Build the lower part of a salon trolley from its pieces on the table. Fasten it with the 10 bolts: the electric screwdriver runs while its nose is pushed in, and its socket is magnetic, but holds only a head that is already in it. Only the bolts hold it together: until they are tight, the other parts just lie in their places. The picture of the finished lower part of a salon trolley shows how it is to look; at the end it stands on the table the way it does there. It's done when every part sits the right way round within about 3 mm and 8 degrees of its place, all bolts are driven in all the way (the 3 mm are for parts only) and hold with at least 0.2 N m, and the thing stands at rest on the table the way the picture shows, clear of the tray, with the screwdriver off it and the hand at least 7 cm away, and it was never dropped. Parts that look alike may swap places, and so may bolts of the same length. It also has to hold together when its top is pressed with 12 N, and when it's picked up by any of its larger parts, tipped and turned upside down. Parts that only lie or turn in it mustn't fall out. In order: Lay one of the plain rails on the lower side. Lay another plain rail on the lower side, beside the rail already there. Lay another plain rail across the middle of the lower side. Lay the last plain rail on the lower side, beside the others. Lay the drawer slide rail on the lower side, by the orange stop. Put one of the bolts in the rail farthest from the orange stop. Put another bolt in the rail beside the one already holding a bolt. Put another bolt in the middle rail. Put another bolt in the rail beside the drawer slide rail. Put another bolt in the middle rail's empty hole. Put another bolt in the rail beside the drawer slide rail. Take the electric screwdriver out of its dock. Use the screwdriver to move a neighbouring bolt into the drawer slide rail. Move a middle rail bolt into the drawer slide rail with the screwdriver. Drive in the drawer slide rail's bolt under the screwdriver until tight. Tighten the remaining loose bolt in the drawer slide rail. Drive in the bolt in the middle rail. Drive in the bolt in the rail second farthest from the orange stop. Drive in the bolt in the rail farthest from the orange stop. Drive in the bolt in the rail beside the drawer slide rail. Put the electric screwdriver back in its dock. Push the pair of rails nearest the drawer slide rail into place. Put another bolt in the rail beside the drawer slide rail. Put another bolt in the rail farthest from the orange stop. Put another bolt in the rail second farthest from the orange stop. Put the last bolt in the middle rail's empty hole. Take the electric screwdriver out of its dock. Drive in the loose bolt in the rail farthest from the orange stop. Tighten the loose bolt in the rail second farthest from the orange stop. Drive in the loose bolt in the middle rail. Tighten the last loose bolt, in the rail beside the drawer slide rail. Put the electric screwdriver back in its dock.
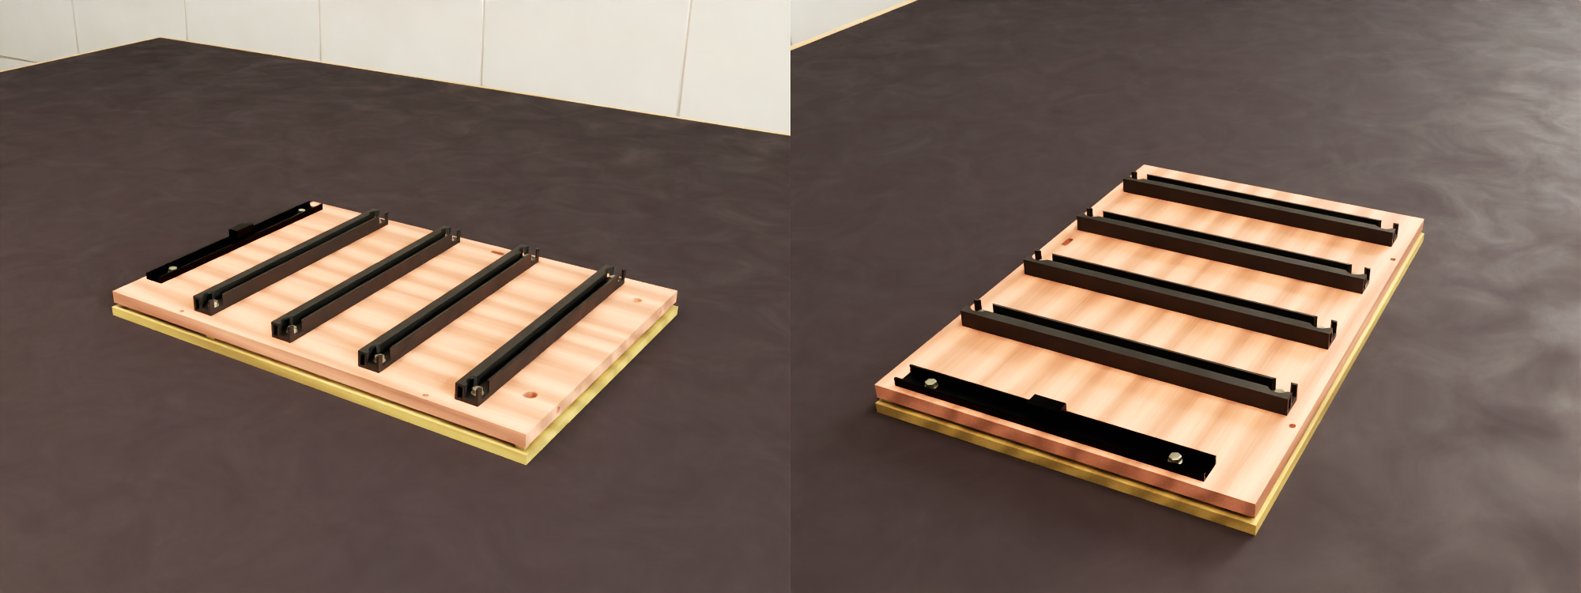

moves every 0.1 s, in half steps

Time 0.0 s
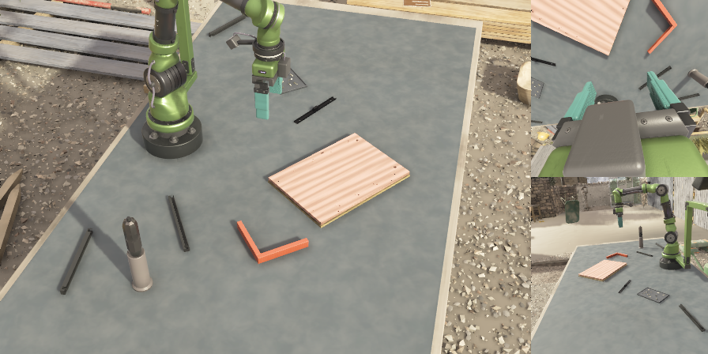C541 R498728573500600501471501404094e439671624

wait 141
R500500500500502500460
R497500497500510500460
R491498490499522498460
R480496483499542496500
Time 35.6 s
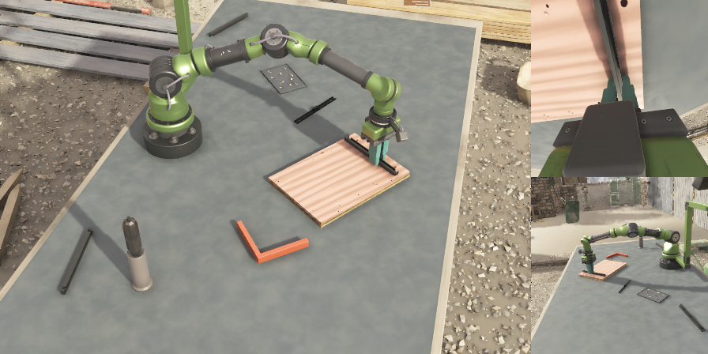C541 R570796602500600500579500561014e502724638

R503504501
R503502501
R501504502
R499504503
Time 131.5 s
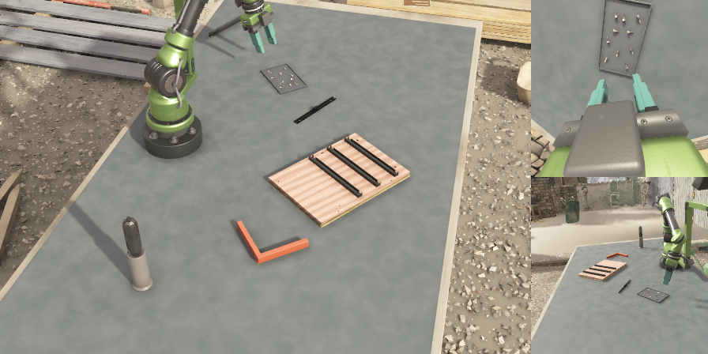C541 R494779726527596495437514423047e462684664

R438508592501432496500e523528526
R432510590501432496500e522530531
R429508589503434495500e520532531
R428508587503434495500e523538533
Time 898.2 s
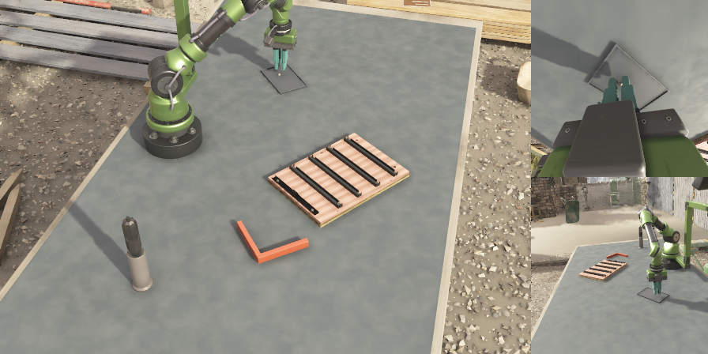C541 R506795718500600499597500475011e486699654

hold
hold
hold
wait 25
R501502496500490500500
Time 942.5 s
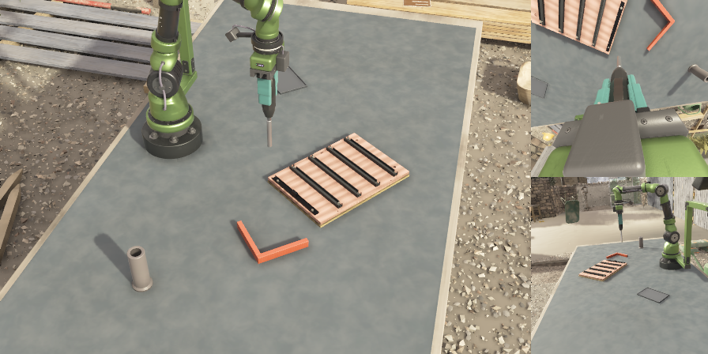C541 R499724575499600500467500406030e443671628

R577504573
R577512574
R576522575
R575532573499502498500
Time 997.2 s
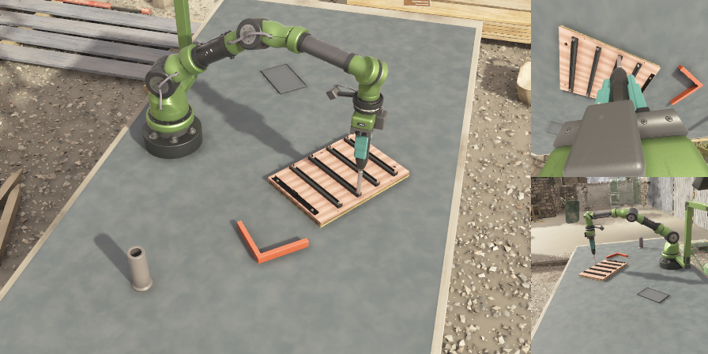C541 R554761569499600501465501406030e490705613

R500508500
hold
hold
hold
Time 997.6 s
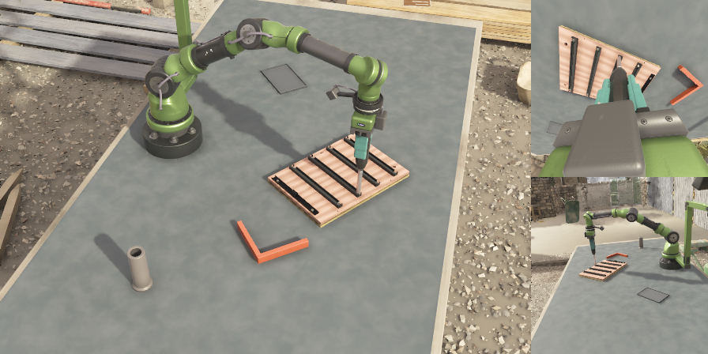C541 R554761569499600501465501406030e490705613

hold
hold
hold
R500504500
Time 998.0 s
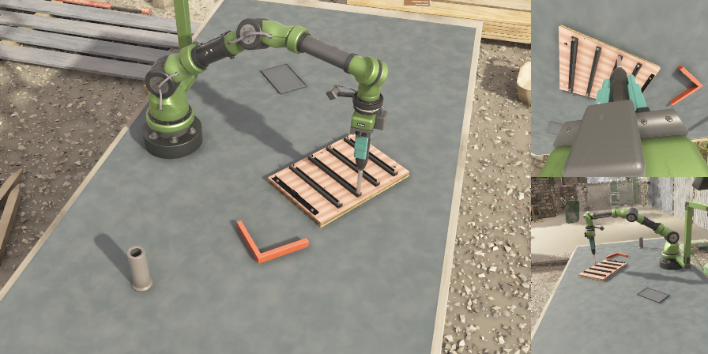C541 R554761569499600501465501406030e490705613

R500502500
R502498499
R502494499
R500490500
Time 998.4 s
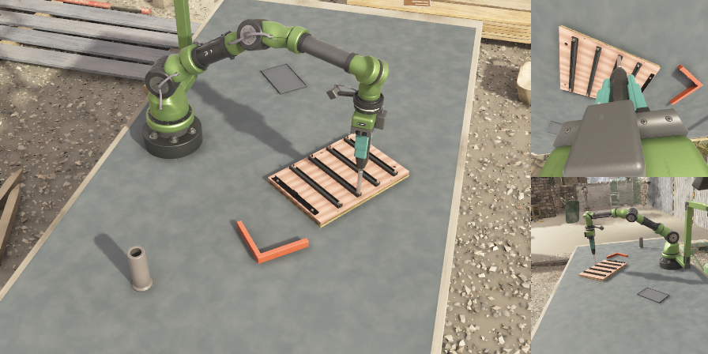C541 R554761569499600501465501406030e490705613

R500486500
hold
R502494499
R503498497
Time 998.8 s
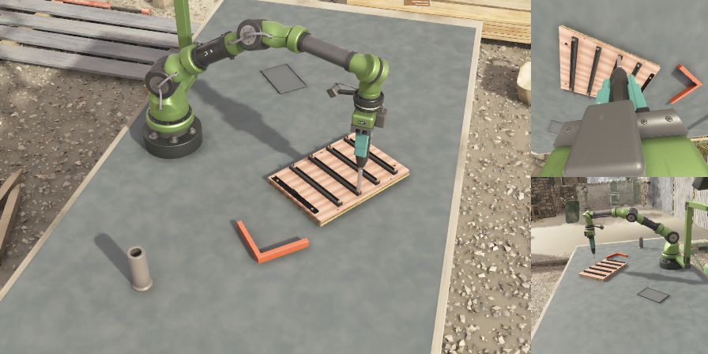C541 R554760569499600501465501406030e490705613

R503498495
R503498495
R499498496
R497496499
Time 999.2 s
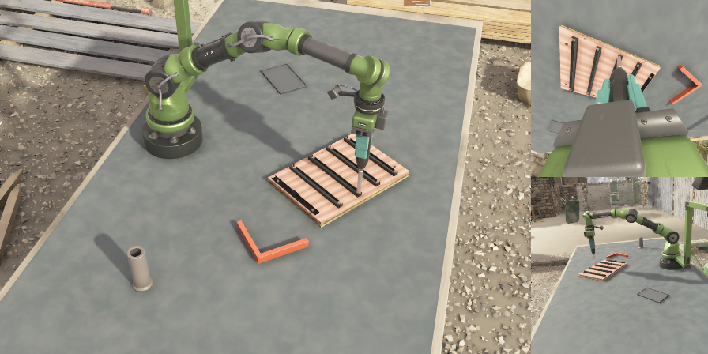C541 R554760569499600502465501406030e490706612

R497496503
hold
R501500504
R503500503
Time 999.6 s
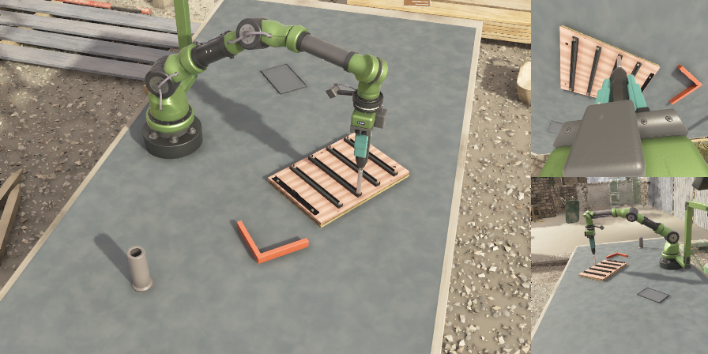C541 R554760569499600501465501406030e490704613

R505500503
R504500499
R503502497
hold
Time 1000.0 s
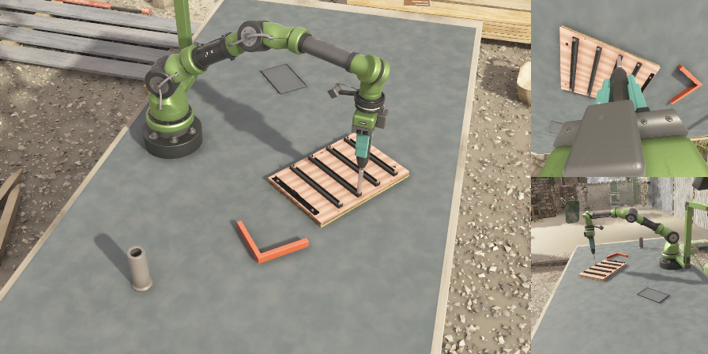C541 R554760569498600501465501406030e490706612

R499502498
R499504498
hold
R500506500
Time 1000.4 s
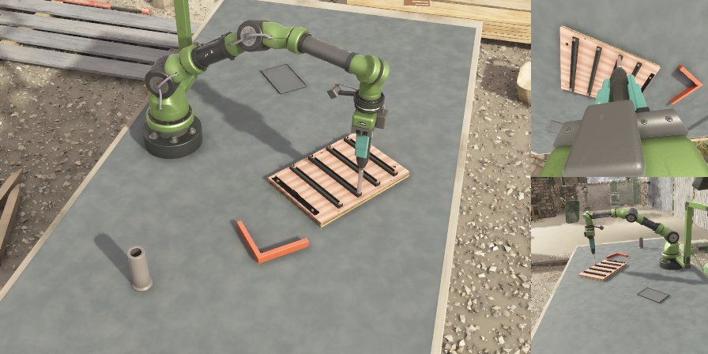C541 R554760569499600502465501406030e490705612

R500508500
R502508499
R502508499
hold
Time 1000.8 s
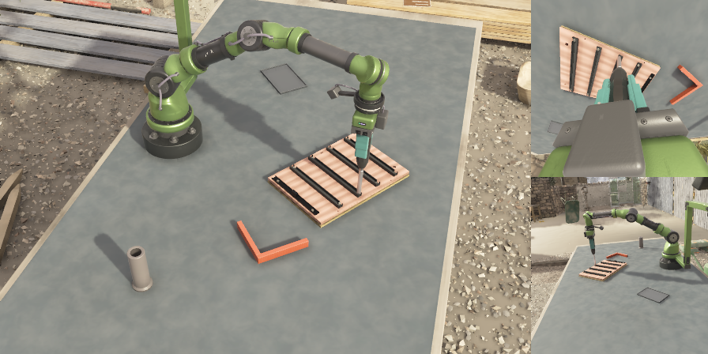C541 R554761569499600501465501406030e490705612

R502508499
hold
hold
hold
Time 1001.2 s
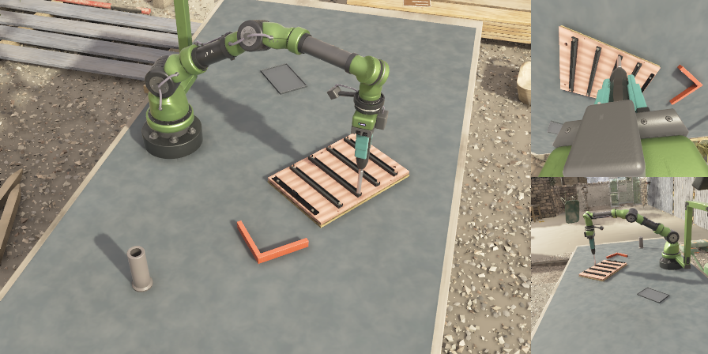C541 R554761569498600501465501406030e490705612

hold
hold
hold
hold
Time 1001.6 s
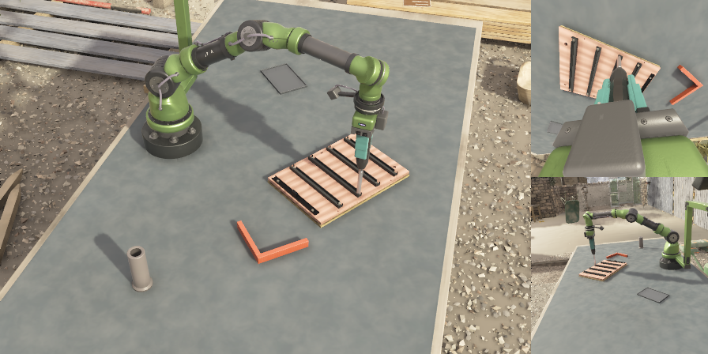C541 R554761569498600501465501406030e490705612

hold
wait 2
R502500499
R502492499
R502480499
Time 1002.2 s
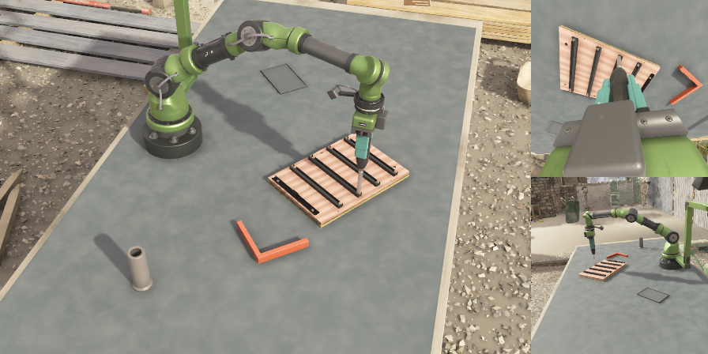C541 R554761569498600501465501406030e490706612

R503468503
R509468510
R513476515
R514486519
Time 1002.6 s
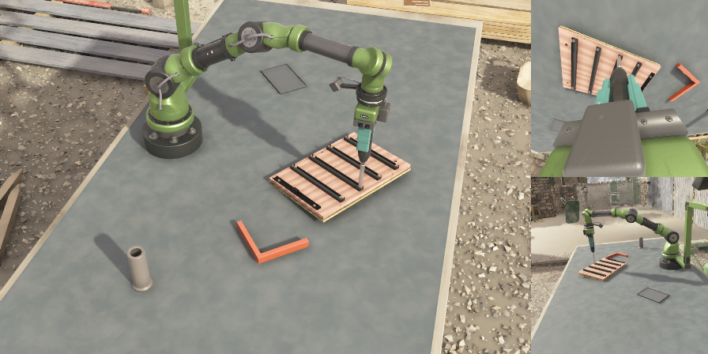C541 R555756571498600501465500406030e491706612

R512492517
R508494512
hold
R501496502
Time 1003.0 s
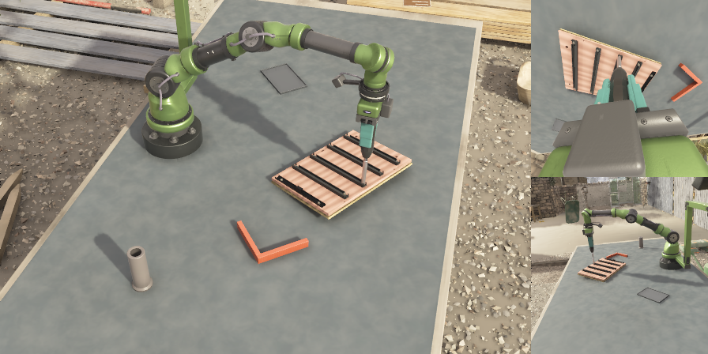C541 R557756573499600500465500406030e491706613

hold
hold
hold
hold
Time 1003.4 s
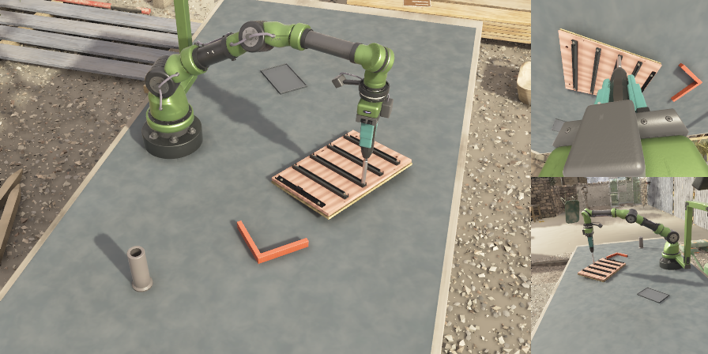C541 R557756573499600500465500406030e491706613

hold
hold
hold
hold
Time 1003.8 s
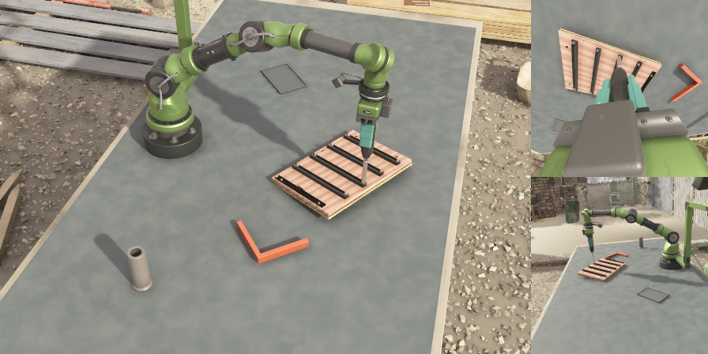C541 R557756573499600500465500406030e491706613

hold
hold
hold
hold
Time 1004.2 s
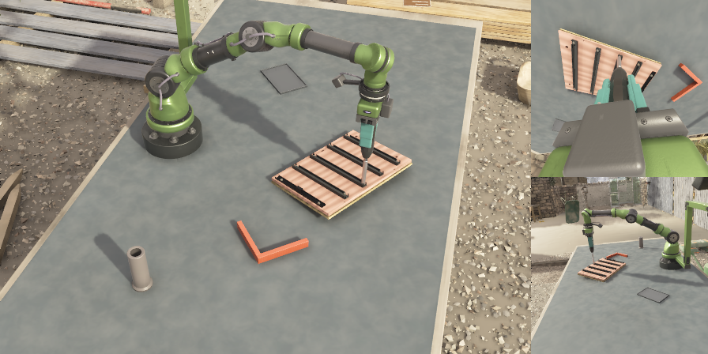C541 R557756573499600500465500406030e491706613

hold
hold
hold
hold
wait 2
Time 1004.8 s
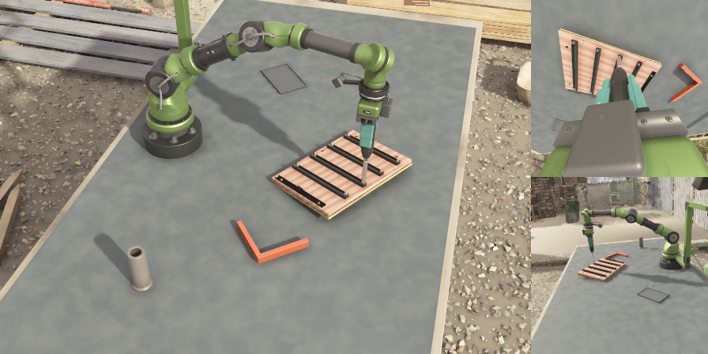C541 R557756573499600500465500406030e491706613

hold
hold
hold
hold
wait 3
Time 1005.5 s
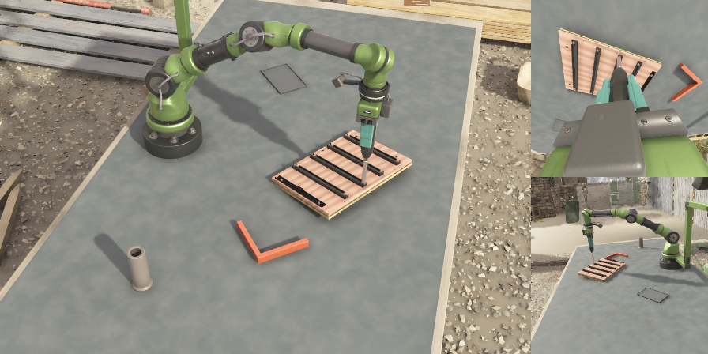C541 R557756573499600500465500406030e491706613

hold
hold
hold
hold
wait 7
